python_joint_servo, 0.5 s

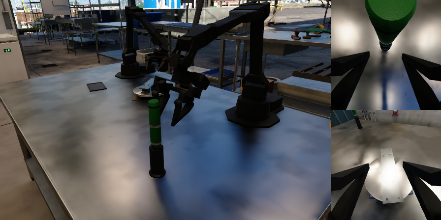R joints 95 9 119 -80 54 -62, 185 -37 137, 76 45 -47, 51 -86 -1, 62. L joints -4 11 92 1 56 -4, 543 496 160, 38 0 -93, 0 -100 0, 60. Camera 915 945 438, -58 -71 -40, -77 64 -3
right.servo_j([1.659, 0.154, 2.071, -1.397, 0.942, -1.076])
right.gripper.move(0.062)
left.servo_j([-0.062, 0.185, 1.599, 0.026, 0.972, -0.073])
left.gripper.move(0.060)

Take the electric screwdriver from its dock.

left.servo_j([-0.061, 0.247, 1.513, 0.023, 0.999, -0.067])
